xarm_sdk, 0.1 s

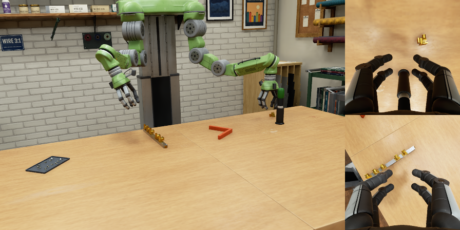R 507 -334 954, 21 37 -91, 87 -50 0, 41, tips 19 -29 146, 18 29 146, -18 28 147, -18 -29 147. L 492 458 841, 2 -1 -100, 3 100 -1, 45, tips 19 31 146, 18 -30 147, -18 -30 146, -18 30 147. Base. Camera 1864 -638 1242, -91 34 -25, 36 93 -5
right.set_servo_cartesian([506.7, -334.2, 954.5, 179.7, -25.1, 60.3])
right.set_gripper_position(279)
right.move_thumb(18.5, -28.8, 146.4)
right.move_index(18.4, 28.6, 146.1)
right.move_middle(-18.4, 28.4, 146.6)
right.move_ring(-18.4, -28.7, 146.5)
left.set_servo_cartesian([491.6, 457.8, 841.4, -179.4, 0.9, 178.2])
left.set_gripper_position(300)
left.move_thumb(18.7, 30.6, 146.5)
left.move_index(18.4, -30.0, 146.6)
left.move_middle(-18.4, -30.4, 146.5)
left.move_ring(-18.4, 30.2, 146.5)
base.move(0.0, 0.0, 0.0)

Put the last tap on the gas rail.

right.set_servo_cartesian([506.7, -334.1, 954.4, 179.7, -25.0, 60.3])
right.set_gripper_position(281)
right.move_thumb(18.5, -29.4, 146.5)
right.move_index(18.4, 29.0, 146.2)
right.move_middle(-18.4, 28.7, 146.7)
right.move_ring(-18.4, -29.3, 146.4)
left.set_servo_cartesian([485.5, 493.3, 840.5, -179.8, 0.3, 178.2])
left.set_gripper_position(305)
left.move_thumb(18.7, 30.7, 146.5)
left.move_index(18.4, -30.9, 146.6)
left.move_middle(-18.4, -29.8, 146.5)
left.move_ring(-18.4, 30.3, 146.5)
base.move(0.0, 0.1, 0.0)
